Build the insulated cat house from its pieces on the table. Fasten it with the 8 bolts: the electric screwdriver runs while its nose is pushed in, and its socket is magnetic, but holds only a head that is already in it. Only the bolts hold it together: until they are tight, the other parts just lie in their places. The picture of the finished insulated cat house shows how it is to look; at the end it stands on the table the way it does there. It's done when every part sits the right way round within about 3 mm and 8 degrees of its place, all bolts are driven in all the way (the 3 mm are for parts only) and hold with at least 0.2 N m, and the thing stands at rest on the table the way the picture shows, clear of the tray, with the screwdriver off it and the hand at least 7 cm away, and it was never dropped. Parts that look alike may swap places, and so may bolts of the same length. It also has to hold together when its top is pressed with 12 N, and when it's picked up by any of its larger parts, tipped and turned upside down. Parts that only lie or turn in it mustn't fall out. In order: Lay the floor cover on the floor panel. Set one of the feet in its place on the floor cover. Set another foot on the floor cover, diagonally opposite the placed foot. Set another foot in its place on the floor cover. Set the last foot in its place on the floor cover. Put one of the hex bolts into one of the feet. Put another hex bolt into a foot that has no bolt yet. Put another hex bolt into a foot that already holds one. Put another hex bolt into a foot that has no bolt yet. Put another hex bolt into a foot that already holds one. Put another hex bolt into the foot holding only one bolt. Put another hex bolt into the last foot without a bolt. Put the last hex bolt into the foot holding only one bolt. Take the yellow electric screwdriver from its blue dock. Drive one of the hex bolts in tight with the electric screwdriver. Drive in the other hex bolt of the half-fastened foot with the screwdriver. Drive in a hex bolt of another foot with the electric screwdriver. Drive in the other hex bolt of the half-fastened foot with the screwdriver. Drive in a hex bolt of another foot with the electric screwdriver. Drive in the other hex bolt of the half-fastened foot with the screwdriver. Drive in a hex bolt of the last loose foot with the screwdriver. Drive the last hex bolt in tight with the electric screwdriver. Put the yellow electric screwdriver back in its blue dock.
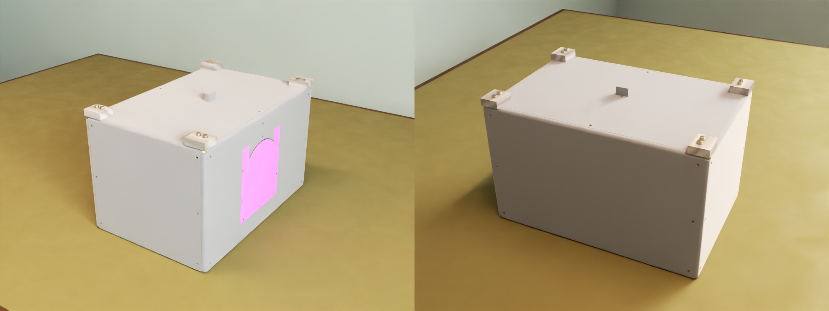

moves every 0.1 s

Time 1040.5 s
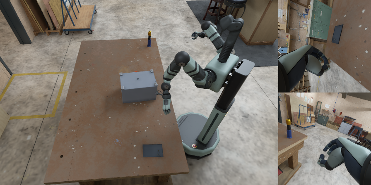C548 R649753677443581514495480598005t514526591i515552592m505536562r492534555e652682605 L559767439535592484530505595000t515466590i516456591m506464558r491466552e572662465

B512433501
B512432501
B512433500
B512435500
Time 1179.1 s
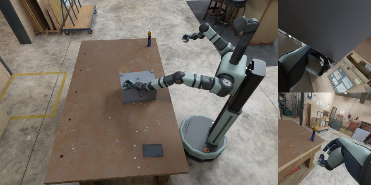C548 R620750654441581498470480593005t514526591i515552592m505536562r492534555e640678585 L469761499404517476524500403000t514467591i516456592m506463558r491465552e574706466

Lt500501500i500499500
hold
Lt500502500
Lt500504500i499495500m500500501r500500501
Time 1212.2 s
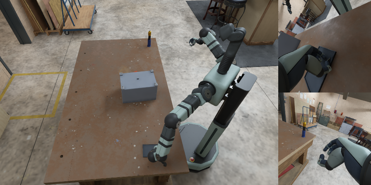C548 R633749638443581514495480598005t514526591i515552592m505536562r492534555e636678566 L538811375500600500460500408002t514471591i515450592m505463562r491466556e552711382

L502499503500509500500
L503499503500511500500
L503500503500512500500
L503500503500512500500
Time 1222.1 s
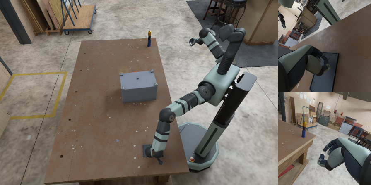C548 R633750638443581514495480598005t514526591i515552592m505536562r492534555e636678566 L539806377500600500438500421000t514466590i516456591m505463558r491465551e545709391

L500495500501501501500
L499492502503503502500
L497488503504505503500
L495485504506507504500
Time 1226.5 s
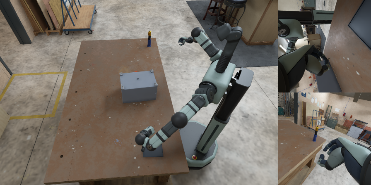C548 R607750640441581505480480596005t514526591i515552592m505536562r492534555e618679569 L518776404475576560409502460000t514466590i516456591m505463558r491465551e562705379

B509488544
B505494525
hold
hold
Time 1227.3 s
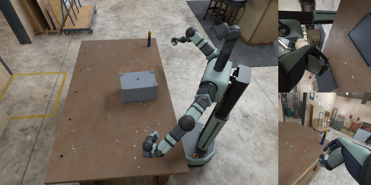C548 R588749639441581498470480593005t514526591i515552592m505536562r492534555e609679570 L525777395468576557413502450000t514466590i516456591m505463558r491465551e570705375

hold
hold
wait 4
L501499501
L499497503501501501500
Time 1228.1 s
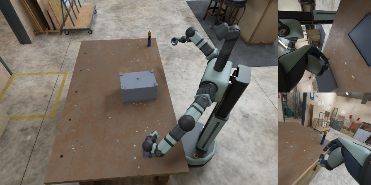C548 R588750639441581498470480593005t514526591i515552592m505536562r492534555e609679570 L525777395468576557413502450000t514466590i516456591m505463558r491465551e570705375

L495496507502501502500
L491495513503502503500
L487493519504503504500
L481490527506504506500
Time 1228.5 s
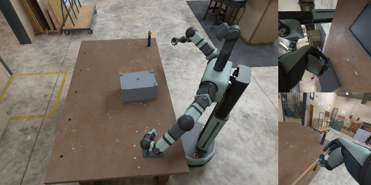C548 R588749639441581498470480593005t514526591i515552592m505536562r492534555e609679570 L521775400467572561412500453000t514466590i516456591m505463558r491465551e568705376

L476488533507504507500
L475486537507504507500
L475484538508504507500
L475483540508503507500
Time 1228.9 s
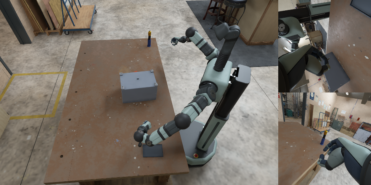C548 R588750639441581498470480593005t514526591i515552592m505536562r492534555e609679570 L510769415465562571409497458000t514466590i516456591m505463558r491465551e564706380

L475482540508502507500
L475482542507502507500e485507515
L477483543507501506500
L477484545507500505500
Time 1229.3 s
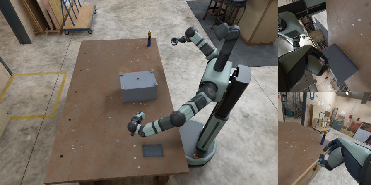C548 R588750639441581499470480593005t514526591i515552592m505536562r492534555e609679569 L499762433462551578408493460000t514466590i516456591m505463558r491465551e559708385

L478483543507500505500e483510520
L479483544507500505500
L480483544507499504500
L480483545507499504500
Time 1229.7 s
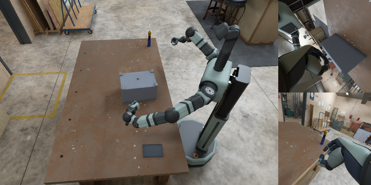C548 R588749639441581498470480593005t514526591i515552592m505536562r492534555e609679570 L491756449460541582409491460000t514466590i516456591m505463558r491465551e552712394

L481485545507498504500
L482488544506497503500
L483489543506497503500
L484490541506497502500
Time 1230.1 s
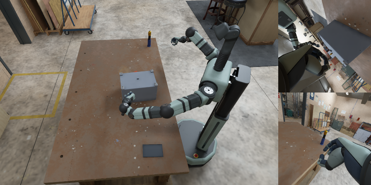C548 R588750639441581498470480593005t514526591i515552592m505536562r492534555e609679570 L481750470456531584411491456000t514466590i516456591m505463558r491465551e546715404

L485491539505497502500
L486493535505497502500
L487495531505496502500
L490498527504496501500
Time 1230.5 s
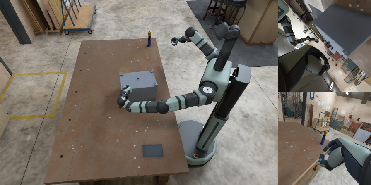C548 R588750639441581498470480593005t514526591i515552592m505536562r492534555e609679570 L474747485451524584413493452000t514467591i516456591m505463558r491465551e542720416

L492500525504496500500
L494504523504496500500
L495508520504496500500
L496510515503497501500
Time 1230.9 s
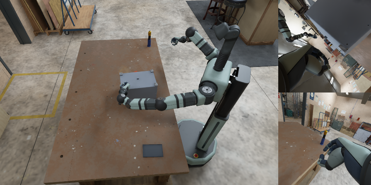C548 R588750639441581498470480593005t514526591i515552592m505536562r492534555e609679570 L470749495447519583415496447000t514467591i516456591m505463558r491465551e541724424

L498512510502498500500
L500512506501498500500
L501511503
L502508501
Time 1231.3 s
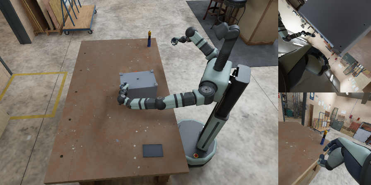C548 R588750639441581498470480593005t514526591i515552592m505536562r492534555e609679570 L469754498445517582417497445000t514467591i516456591m505463558r491465551e542729429

L503505500
hold
L503500499
hold
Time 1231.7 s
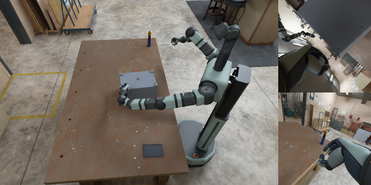C548 R588750639441581498470480593005t514526591i515552592m505536562r492534555e609679570 L469756498445517582417497445000t514467591i516456591m505463558r491465551e542730430

hold
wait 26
R499499499500500501500
R494498498498499502500
R486498495497498504500 L502499500
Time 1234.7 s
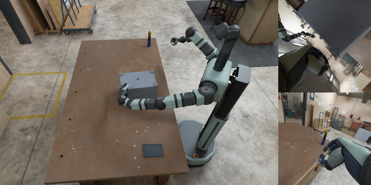C548 R586749639439580496470481593005t514526591i515552592m505536562r492534555e609679570 L469756498445517582417497444000t514467591i516456591m505463558r491465551e542730430

R477498492495498506500
R468498486494497507500
R462499480492495508500
R459501475492494509500
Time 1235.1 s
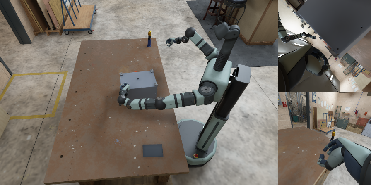C548 R572749632432572485466487593005t514526591i515552592m505536562r492534555e608679567 L469756498445517582417497445000t514467591i516456591m505463558r491465551e542730430

R459503473491493509500e490508493
R460503472491493508500
R460503471491493507500
R461502470492492507500
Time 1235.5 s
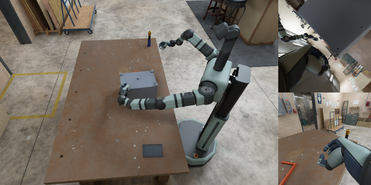C548 R554750620427561470458494591005t514526591i515552592m505536562r492534555e604681564 L469756498445517582417497444000t514467591i516456591m505463558r491465551e542730430

R462501468492492507500
R462501465492492507500e491509492
R464502463492491506500
R466504461492491506500
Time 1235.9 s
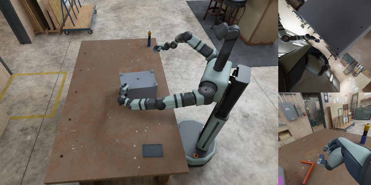C548 R538751605426550454447500585005t514526591i515552592m505536562r492534555e601684561 L469756498445517582417497444000t514467591i516456591m505463558r491465551e542730430

R465505461492491506500
R465505462492491506500e490516494
R466504463491490506500
R467504462491490506500
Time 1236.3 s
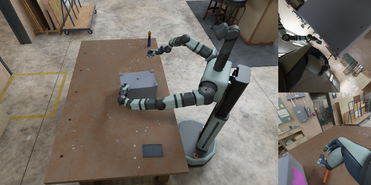C548 R523752588430537439436505576005t514526591i515552592m505536562r492534555e598689559 L469756498445517582417497444000t514467591i516456591m505463558r491465551e542730430

R469505462491490505500
R470505460491489505500
R472503459491489506500e492525498
R475501461492489506500
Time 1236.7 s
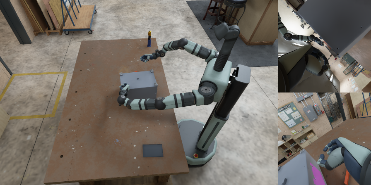C548 R510754571438523425424509565005t514526591i515552592m505536562r492534555e595697558 L469756498445517582417497444000t514467591i516456591m505463558r491465551e542730430

R480501466492490505500
R486501475493491504500
R492500484495494503500
R496499491497496502500
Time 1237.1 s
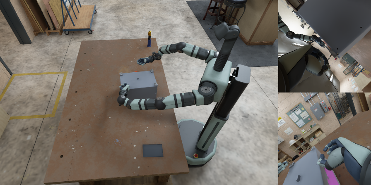C548 R504754561447513416417510555005t514526591i515552592m505536562r492534555e593706559 L469756498445517582417497444000t514467591i516456591m505463558r491465551e542730430

hold
R502499500500500501500
hold
R502499500
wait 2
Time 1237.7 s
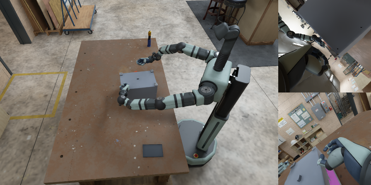C548 R503754561447512416416509554005t514526591i515552592m505536562r492534555e593707560 L469756498445517582417497444000t514467591i516456591m505463558r491465551e542730430

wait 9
Li500501500
hold
hold
hold
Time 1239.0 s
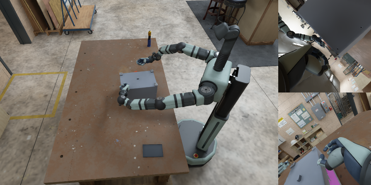C548 R503754561447512416416509554005t514526591i515552592m505536562r492534555e593707560 L469756498445517582417497444000t514467591i516456592m505463558r491465551e542730430

Lt501498499i500502499
hold
hold
hold
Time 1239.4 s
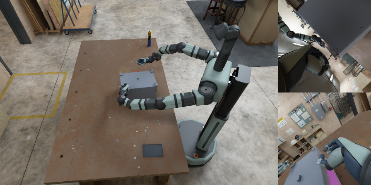C548 R503754561447512416416509554005t514526591i515552592m505536562r492534555e593707560 L469756498445517582417497444000t515467591i516456591m505463558r491465551e542730430

hold
hold
hold
hold
hold
hold
hold
hold
hold
hold
hold
hold
Lt500499499
hold
hold
Lt500498499
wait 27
Lt499499500
hold
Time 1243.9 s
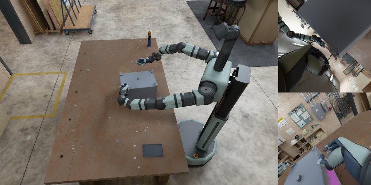C548 R503754561447512416416509554005t514526591i515552592m505536562r492534555e593707560 L469756498445517582417497444000t514467591i516456591m505463558r491465551e542730430

Lt500498499
hold
hold
hold
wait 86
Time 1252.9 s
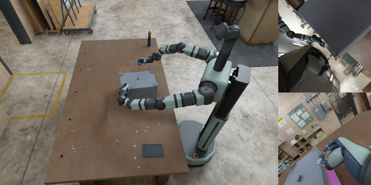C548 R503754561447512416416509554005t514526591i515552592m505536562r492534555e593707560 L469756498445517582417497444000t514467591i516456591m505463558r491465551e542730430

L504499500501500501500
L505500499500500502500
L506502498500500504500e501504501
L507502498499500505500
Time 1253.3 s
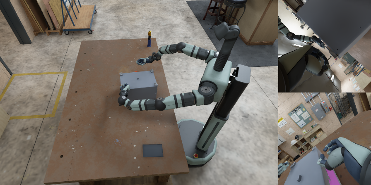C548 R503754561447512416416509554005t514526591i515552592m505536562r492534555e593707560 L469757498444515582417495445000t514467591i516456591m505463558r491465551e542730429

L506503498499500504500e501505502
L505501499
L504501500500500501500
hold
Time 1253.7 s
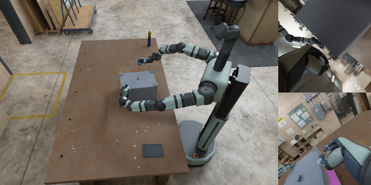C548 R503754561447512416416509554005t514526591i515552592m505536562r492534555e593707560 L470758497444514582417491445000t514467591i516456591m505463558r491465551e542731428

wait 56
Lt501498499
R502501500 L503500500
R502504500 L503503500
R502506500 L503505500
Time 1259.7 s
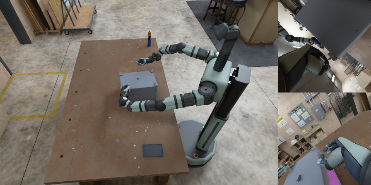C548 R503755561447512416416509554005t514526591i515552592m505536562r492534555e593708560 L470759497444514582417491445000t515467591i516456591m505463558r491465551e542732428

L503503501
hold
hold
hold
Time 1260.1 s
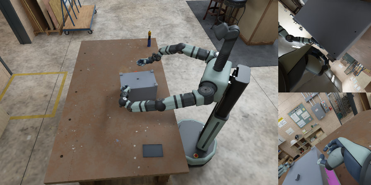C548 R503756561447512416416509554005t514526591i515552592m505536562r492534555e593709560 L470760497444514582417491444000t515467591i516456591m505463558r491465551e542733429

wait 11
Lt500498499
hold
hold
hold
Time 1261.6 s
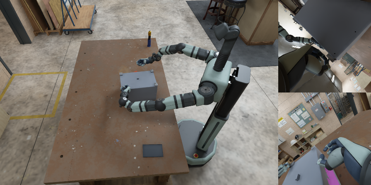C548 R503756561447512416416509554005t514526591i515552592m505536562r492534555e593709560 L470760497444514582417491445000t515467591i516456591m505463558r491465551e542733429

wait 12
R502500500 L503500500
R502501500 L503501500
hold
Lt499499499
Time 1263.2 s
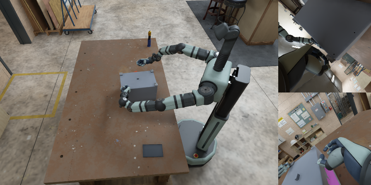C548 R503756561447512416416509554005t514526591i515552592m505536562r492534555e593709560 L470761497444514582417491445000t515467591i516456591m505463558r491465551e542733429

hold
hold
Lt500498499
hold
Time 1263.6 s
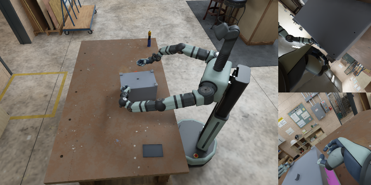C548 R503756561447512416416509554005t514526591i515552592m505536562r492534555e593709560 L470761497444514582417491445000t514467590i516456591m505463558r491465551e542733429

hold
hold
Lt500499500i500501500
Lt500499500i500501500
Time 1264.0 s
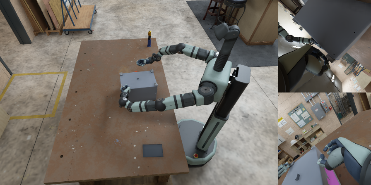C548 R503756561447512416416509554005t514526591i515552592m505536562r492534555e593709560 L470761497444514582417491445000t514467591i516456592m505463558r491465551e542733429

Lt500501500i500499500
hold
Lt500502500i500498500
Lt500504500i499495500m500500502r500500502
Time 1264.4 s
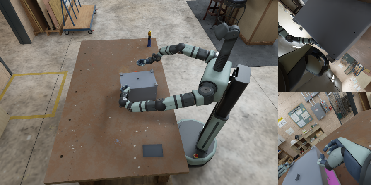C548 R503756561447512416416509554005t514526591i515552592m505536562r492534555e593709560 L470761497444514582417491445000t514468591i516455592m505463558r491465551e542733429

Lt500506500i499492500r500501503
Lm500500502
Lm500500502r500501502
hold
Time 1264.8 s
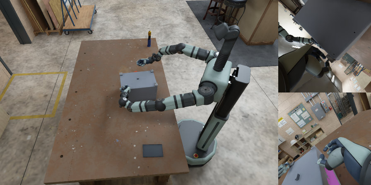C548 R503756561447512416416509554005t514526591i515552592m505536562r492534555e593709560 L470761497444514582417491445005t514473591i515448592m505463561r492467555e542733429

Lm500500502r500500501
hold
hold
hold
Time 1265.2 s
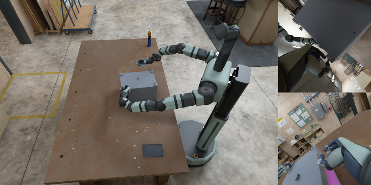C548 R503756561447512416416509554005t514526591i515552592m505536562r492534555e593709560 L470761497444514582417491445006t514474591i515447592m505463562r491466555e542733429

L504498499
L505498498
L506496496
L507494494
